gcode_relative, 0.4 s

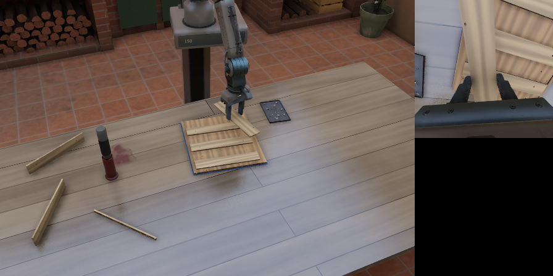R 629 66 91, 0 0 -100, 42 -91 0, 49. Base. Camera 1876 -228 1097, -74 11 -66, 15 99 0

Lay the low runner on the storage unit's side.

G91 G1 X-26.5 Y-31.7 Z-13.8 A0.0 B-0.1 C25.4 S40.4
